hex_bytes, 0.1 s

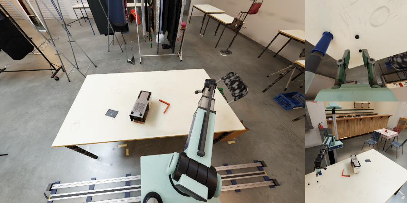R 505 747 594, 27 96 -3, 33 -7 94, 36. Base. Camera 1658, 0 78 63, 100 0 0

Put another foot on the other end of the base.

7FD8188F6848830893A0E800800800
